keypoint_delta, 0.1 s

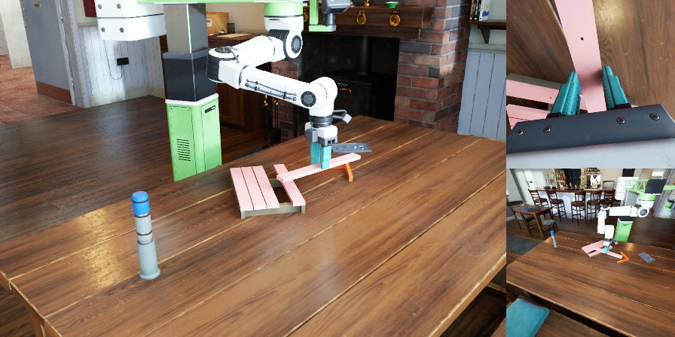R 191 529 1391, 0 100 1, 55 1 -84, 34. Base. Camera 625, -1 36 93, 100 3 0

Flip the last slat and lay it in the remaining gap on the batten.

R466502500513501468484500533 B500500500
